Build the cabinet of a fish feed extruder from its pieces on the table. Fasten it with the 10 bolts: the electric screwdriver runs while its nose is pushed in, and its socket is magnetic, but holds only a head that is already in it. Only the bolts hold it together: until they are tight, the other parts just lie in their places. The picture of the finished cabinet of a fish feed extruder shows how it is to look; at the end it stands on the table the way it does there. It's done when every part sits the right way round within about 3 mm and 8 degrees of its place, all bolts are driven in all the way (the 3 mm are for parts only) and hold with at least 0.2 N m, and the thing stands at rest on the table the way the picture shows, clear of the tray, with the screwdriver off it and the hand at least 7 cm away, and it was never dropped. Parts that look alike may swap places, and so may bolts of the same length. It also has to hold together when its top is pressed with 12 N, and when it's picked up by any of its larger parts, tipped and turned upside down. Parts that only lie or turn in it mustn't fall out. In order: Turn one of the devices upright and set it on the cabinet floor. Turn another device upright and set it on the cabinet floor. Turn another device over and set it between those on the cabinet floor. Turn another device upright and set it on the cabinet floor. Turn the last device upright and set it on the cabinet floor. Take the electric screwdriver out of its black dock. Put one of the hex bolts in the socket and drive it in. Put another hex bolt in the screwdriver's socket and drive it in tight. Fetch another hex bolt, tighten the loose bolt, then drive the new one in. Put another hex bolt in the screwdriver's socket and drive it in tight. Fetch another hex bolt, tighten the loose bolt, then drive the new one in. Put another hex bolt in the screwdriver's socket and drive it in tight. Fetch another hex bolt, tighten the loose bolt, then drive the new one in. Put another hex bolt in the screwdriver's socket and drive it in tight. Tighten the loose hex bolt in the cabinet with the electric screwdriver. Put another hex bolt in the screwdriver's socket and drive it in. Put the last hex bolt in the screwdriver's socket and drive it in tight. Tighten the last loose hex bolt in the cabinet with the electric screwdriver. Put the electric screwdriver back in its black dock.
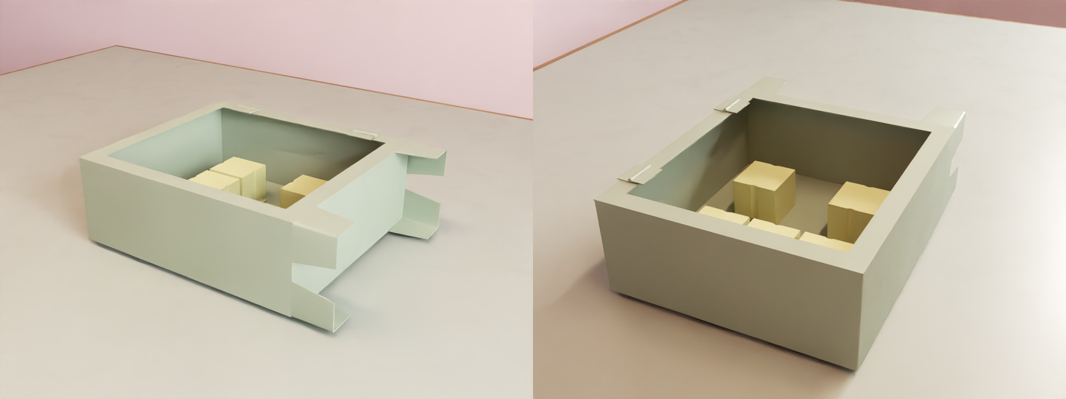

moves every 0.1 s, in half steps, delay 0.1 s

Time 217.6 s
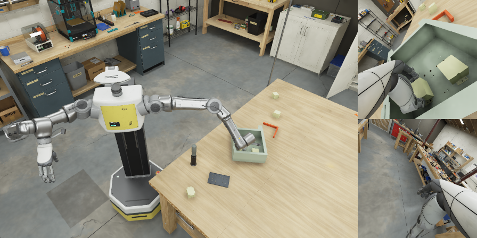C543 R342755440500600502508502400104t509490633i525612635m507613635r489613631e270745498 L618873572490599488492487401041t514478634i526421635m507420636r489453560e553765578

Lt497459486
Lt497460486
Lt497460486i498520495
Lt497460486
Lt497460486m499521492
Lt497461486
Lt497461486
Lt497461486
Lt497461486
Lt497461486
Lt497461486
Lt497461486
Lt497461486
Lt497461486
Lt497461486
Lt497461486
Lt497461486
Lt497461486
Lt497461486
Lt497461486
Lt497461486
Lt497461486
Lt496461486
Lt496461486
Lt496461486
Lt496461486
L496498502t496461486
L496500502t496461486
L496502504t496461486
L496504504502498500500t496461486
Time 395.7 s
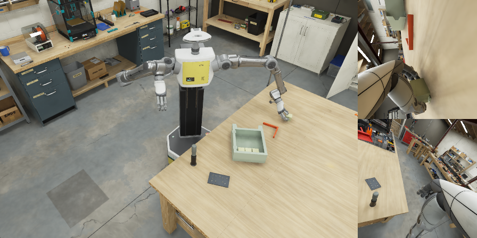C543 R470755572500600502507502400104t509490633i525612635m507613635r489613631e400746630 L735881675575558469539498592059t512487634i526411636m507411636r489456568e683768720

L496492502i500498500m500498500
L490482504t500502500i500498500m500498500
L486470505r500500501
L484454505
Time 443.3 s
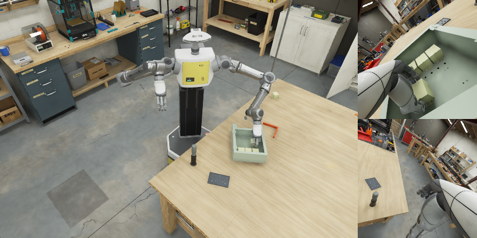C543 R470755572500600502507502400104t509490633i525612635m507613635r489613631e400746630 L642872595506600501508499600057t513485634i526412636m507412635r489457571e677793696

L496442492
L496428490
L500420494500500498500
L508422504504500496500
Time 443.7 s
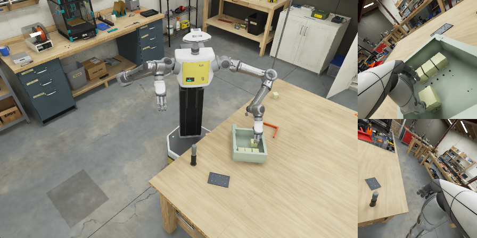C543 R470755572500600502507502400104t509490633i525612635m507613635r489613631e400746630 L642860593506600501508499600057t513485634i526412636m507412635r489457571e679786695

L517430519510500492500t500501500e512426491
Re500498500 L531444533519500487500
L544458546527502481500
L556472558535504477500
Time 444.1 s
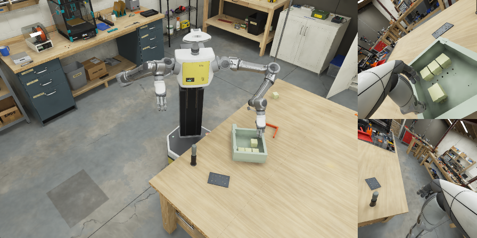C543 R470755572500600502507502400104t509490633i525612635m507613635r489613631e400746630 L647847597513599509508490599057t513486634i526412636m507412635r489457571e682771695

L563484569541504478500m500499500
L567488573543506480500
L567490575545508482500
L565498579547510484500
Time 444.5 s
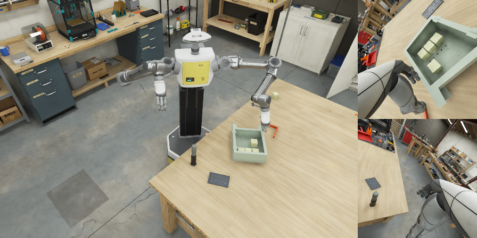C543 R470755572500600502507502400104t509490633i525612635m507613635r489613631e399746630 L661843612528589534508462592058t513486634i526412636m507412635r489457571e683759696

L565506581547512486500t500501500i500499500
L565510583546514492500
L562514587546516496500
L560518589546518498500
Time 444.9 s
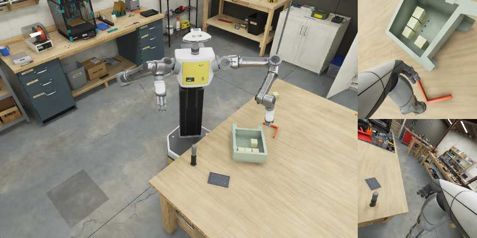C543 R470755572500600502507502400104t509490633i525612635m507613635r489613631e399746630 L675844630539572557512434574059t512487634i526412636m507411635r489457571e682755697

L558522588546518500500m500499500
L556522588546520504500
L554522590546522508500
L550518594544524512500
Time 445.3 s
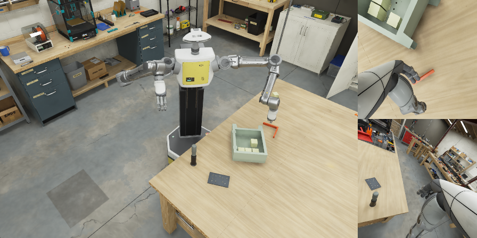C543 R470755572500600502507502400104t509490633i525612635m507613635r489613631e399746630 L687847648547552571522415548060t512487634i526411636m507411635r489457571e683754698

L548518598541526516500t500501500i500499500
L546518602541530518500
L544516600539532520500
L538518600539532524500
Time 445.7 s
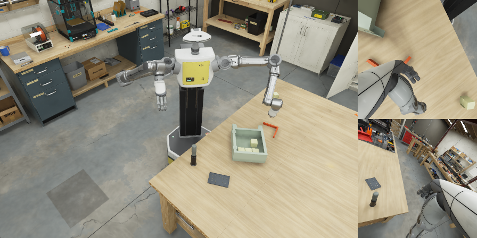C543 R470755572500600502507502400104t509490633i525612635m507613635r489613631e399746630 L698850669557536574538409515061t512488634i526411636m507411635r489457571e683755701

L534518599537534526500t500501500i500499500m500499500
L530518601537536528500
L528518603535538529500
L524516603533540531500
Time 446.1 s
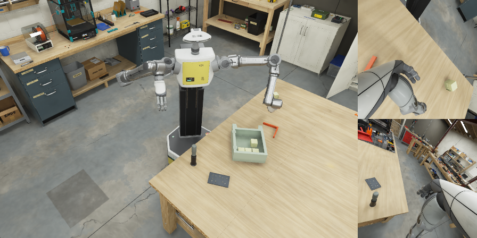C543 R470755572500600502507502400104t509490633i525612635m507613635r489613631e399746630 L707853689568529567555419480062t512488634i526410636m507410635r489457571e683755705

L520514603531540531500
L514514599531542531500
L512512599531542531500t500501500i500499500m499499500
L508512598529544531500
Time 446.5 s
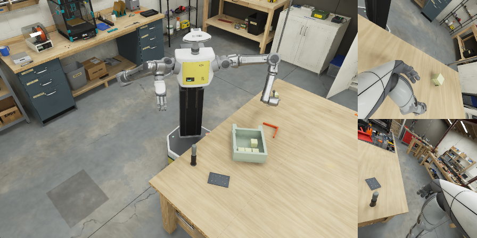C543 R470755572500600502507502400104t509490633i525612635m507613635r489613631e400746630 L712856709579533552560441446062t512488634i526410636m507410635r489457571e683754710

L506510598529544531500
L500512594529544531500
L500510592529544531500
L498512592529544529500
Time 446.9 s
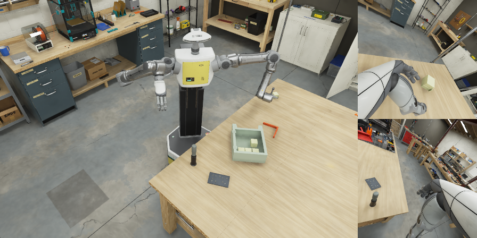C543 R470755572500600502507502400104t509490633i525612635m507613635r489613631e400746630 L715859727584543533548467419064t512489634i526409636m506409635r489457571e683752715

L496514590529542527500
L495512580527538523500
L495508566521532519500
L496504546515522513500
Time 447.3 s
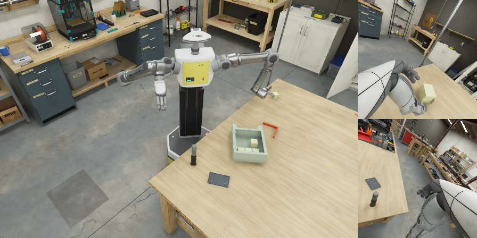C543 R470755572500600502507502400104t509490633i525612635m507613635r489613631e400746630 L715862743583553519526493404064t512489634i526409636m506409635r489457571e682753719

L497502530510514508500
L497500514
L498498506502502502500
hold
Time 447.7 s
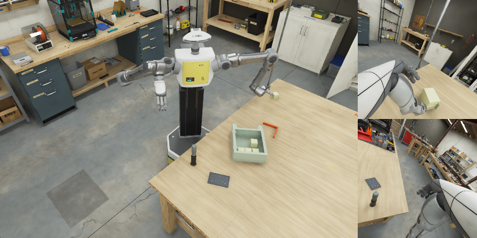C543 R470755572500600502507502400104t509490633i525612635m507613635r489613631e400746630 L715863748581556514518500402064t512489634i526409636m506409635r489457571e682754721

hold
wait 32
L504504502
L510510502500500498500
L522518505
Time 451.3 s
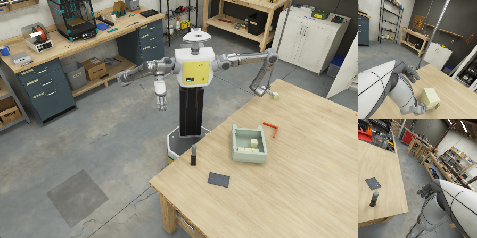C543 R470755572500600502507502400104t509490633i525612635m507613635r489613631e400746630 L715864748581557515518500402064t512489634i526409636m506409635r489457571e682754721

L530524507
L538530510e502528492
L540532510
L538530508
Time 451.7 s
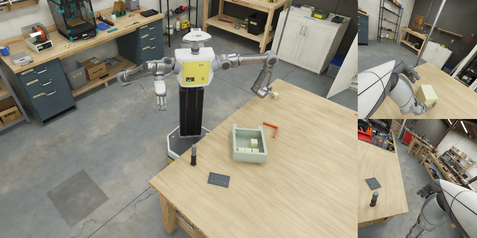C543 R470755572500600502507502400104t509490633i525612635m507613635r489613631e399745630 L721869749581556515518500402064t512489634i526409636m506409635r489457571e683759721

L532528507
L520518505
L510508504
L502502504
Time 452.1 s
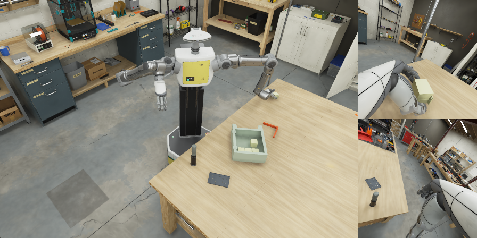C543 R470755572500600502507502400104t509490633i525612635m507613635r489613631e399745630 L729875750582556515518500402064t512489634i526409636m506409635r489457571e683765720

hold
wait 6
Lt501497500i500503500m500504500
Lt501493500i500506500m500507500
Lt502490500i500509500m500510500
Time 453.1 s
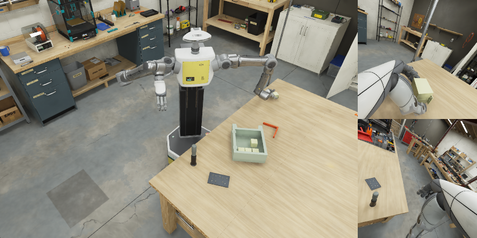C543 R470755572500600502507502400104t509490633i525612635m507613635r489613631e399745630 L729875751581556515518500402063t512489634i526410636m506410635r489457571e683766720

Lt502489500i500510500m500510500
Lt502490500i500511500
Lt500495499i500503499m500503499
Lt501479495i499509497m500510496r500500497
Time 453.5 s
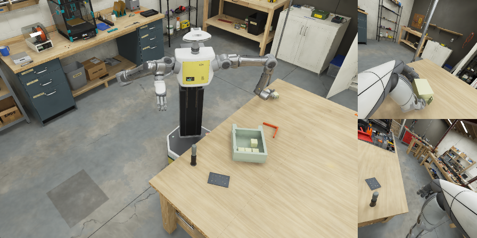C543 R470755572500600502507502400104t509490633i525612635m507613635r489613631e399745630 L729875751581556515518500402044t514480634i526419636m506419636r489457571e683766720

Lt503464488i498517495m500517493
Lt504460486i498520495m500519493r500500497
Lt504459485i498522495m499521493r500500497
Lt504460486r500500497
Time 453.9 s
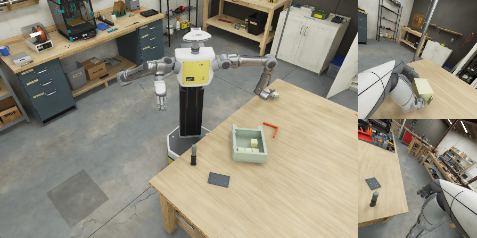C543 R470755572500600502507502400104t509490633i525612635m507613635r489613631e399745630 L729875751581556515518500402041t514477634i526420635m507420635r489457568e683766720

Lt504460486r500500497
Lt504460485r500499497
Lt504459485r500499497
Lt504459485r500499497
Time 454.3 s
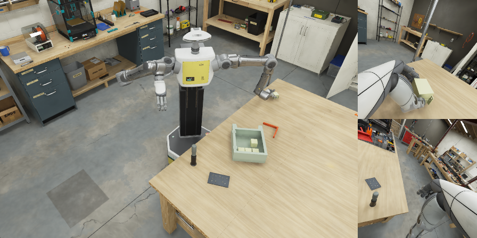C543 R470755572500600502507502400104t509490633i525612635m507613635r489613631e399745630 L729875751581556515518500402041t514478634i526420635m506420635r489456564e683766720

Lt504460485
Lt504460485i497522494r500499498
Lt504460485
Lt504460485r500498499
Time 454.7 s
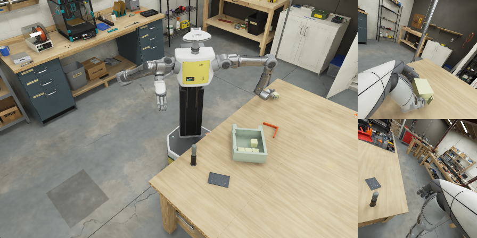C543 R470755572500600502507502400104t509490633i525612635m507613635r489613631e399745630 L729875751581556515518500402041t514477634i526420635m506420635r489455561e683766720

Lt504460485
Lt504460485
Lt504460485
Lt504460485
Lt504460485
Lt504460485
Lt504460485
Lt504460485
Lt503460485
Lt503460485
Lt503460485
Lt503460485
Lt503460485
Lt503460485
Lt503460485
Lt503460485m500521493
L498494500t503460485
L498486500t503460485
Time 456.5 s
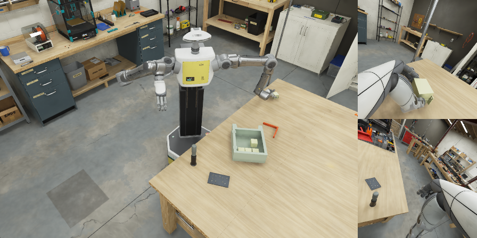C543 R470755572500600502507502400104t509490633i525612635m507613635r489613631e399745630 L729875751581556515518500402041t514477634i526420635m507420635r489453560e683766720

L500476496494498494500t503460485
L498466488487492485500t503460485
L499466478477484475500t503460485
L497474468469478467500t503460485
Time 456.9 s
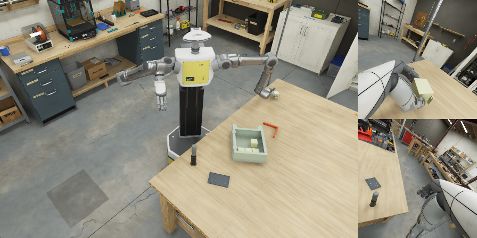C543 R470755572500600502507502400104t509490633i525612635m507613635r489613631e399745630 L729870749585551515521493402041t514477634i526420635m507420635r489453560e683762720

L498482462464474460500t503460485
L498484460462472458500t503460485
L496484462462470458500t503460485
L493484464462470460500t503460485
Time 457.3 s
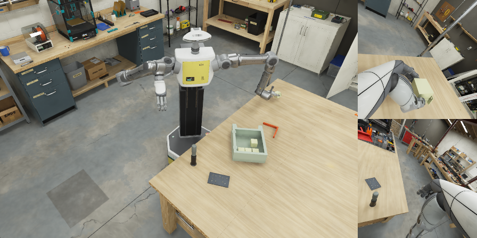C543 R470755572500600502507502400104t509490633i525612635m507613635r489613631e399745630 L729866742593531521532461414041t514477634i526420635m507420635r489453560e683759719

L489484466462470460500t503460485
L489484468462470460500t503460485
L489484468462470460500t503460485
L489486470462468460500t503460485
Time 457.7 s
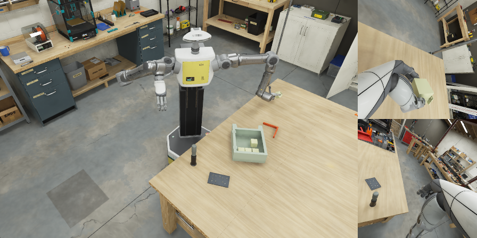C543 R470755572500600502507502400104t509490633i525612635m507613635r489613631e399745630 L726862735593512535533431436041t514477634i526420635m507420635r489453560e683758718

L489488472462468460500t503460485
L489490474464468462500t503460485
L489492474464468462500t503460485
L489496472462468462500t503460485
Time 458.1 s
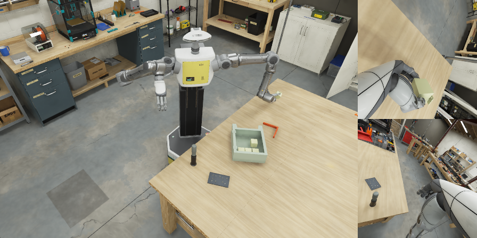C543 R470755572500600502507502400104t509490633i525612635m507613635r489613631e399745630 L723860730584500555523409465041t514477634i526420635m507420635r489453560e683757717

L489498472462466462500t503460485
L489500474462466462500t503460485
L489500476461466464500t502460485
L491502478463466464500t502460485
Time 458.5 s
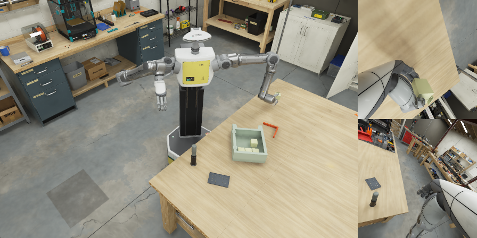C543 R470755572500600502507502400104t509490633i525612635m507613635r489613631e399745630 L720861725567497574501400495041t514477634i526420635m507420635r489453560e683757717

L491504478463466464500t502460485
L491508478463466464500t502460485
L493506476461466464500t502460485
L495506476461466464500t502460485
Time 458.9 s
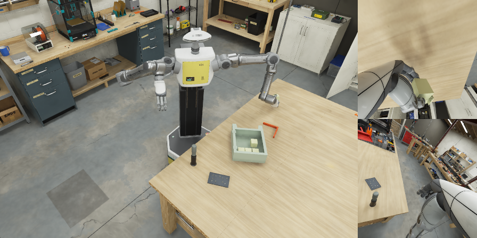C543 R470755572500600502507502400104t509490633i525612635m507613635r489613631e399745630 L717864720547504588474405518041t514477634i526420635m507420635r489453560e683757716

L497504476461464464500t502460485
L499504478461464464500t502460485
L501504478461464464500t502460485
L501504478461464466500t502460485
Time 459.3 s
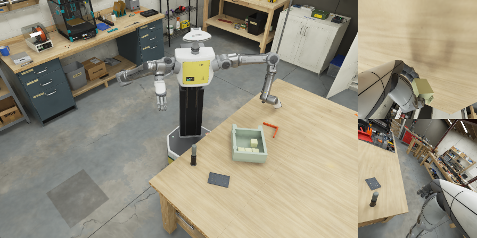C543 R470755572500600502507502400104t509490633i525612635m507613635r489613631e399745630 L716867714526521594445423532041t514477634i526420635m507420635r489453560e683757716

L503504476461464466500t502460485
L505504478461464466500t502460485
L505504478461464466500t502460485
L507504478461464466500t502460485e500498496
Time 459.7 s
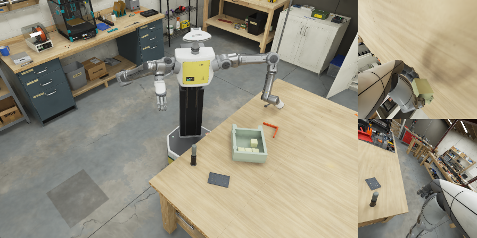C543 R470755572500600502507502400104t509490633i525612635m507613635r489613631e399745630 L717870708508542590421448532041t514477634i526420635m507420635r489453560e683757717

L507504476461464466500t502460485
L509502476461464466500t502460485
L509502476461464468500t502460485
L511504478461464468500t502460485
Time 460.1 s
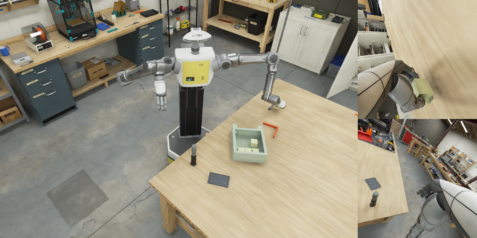C543 R470755572500600502507502400104t509490633i525612635m507613635r489613631e399745630 L719872702499565576405476519041t514477634i526420635m507420635r489453560e683756717

L509510480463466470500t502460485
L507516486471474477500t502460485
L504520490481482485500t502460485
L502520496490492494500t502460485
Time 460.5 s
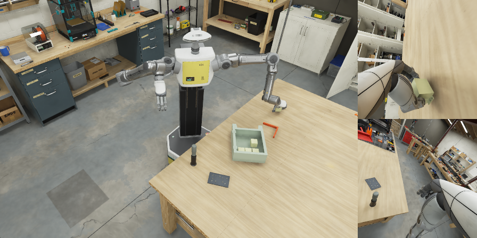C543 R470755572500600502507502400104t509490633i525612635m507613635r489613631e399745630 L722875697498581558400497501041t514477634i526420635m507420635r489453560e683758717

L500518500t502460485
L500510502t502460485
L498504502500500498500t502460485
Lt502460485i498521495
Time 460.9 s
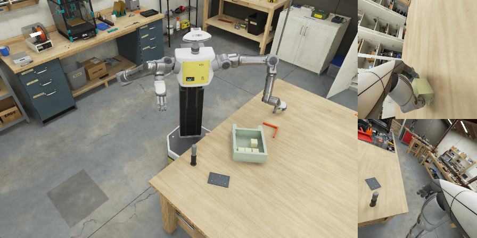C543 R470755572500600502507502400104t509490633i525612635m507613635r489613631e399745630 L722878696498583556400498499041t514477634i526420635m507420635r489453560e683761718

Lt502460485
Lt502460485
Lt502460485
Lt502460485
Lt502460485
Lt502460485
Lt502460485
Lt502460485
Lt502460485
Lt502460485
Lt502460485
Lt502460485
Lt502460485
Lt502460485
Lt502460485
Lt502460485
Lt502460485
Lt502460485
Lt502460485
Lt502460485
Lt502460485
Lt502460485
Lt502460485
Lt502460485
Lt502460485
Lt502460485
Lt502460485
Lt502460485
Lt502460485
Lt502460485
Lt502460485
Lt502460485
Lt502460485
Lt502460485
Lt502460485
Lt502462487i498520495m499520493
Lt502464488i498519496m499519494
L498504500t500481495i499510498m499510497
Lt500499500i499500500m500501500
L496504502t500501500i500499500m500499500
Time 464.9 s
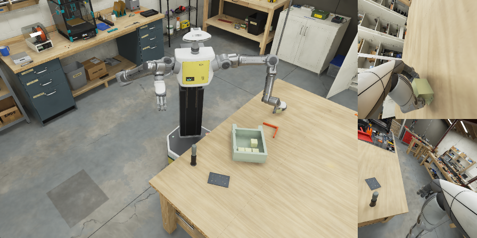C543 R470755572500600502507502400104t509490633i525612635m507613635r489613631e399745630 L723878696499583556400499499042t514478634i526420635m507420635r489453560e683762718

hold
Lt500499500i500499500m500499500
Lt500500499
Lt499505500i500494500m500495500r500501502
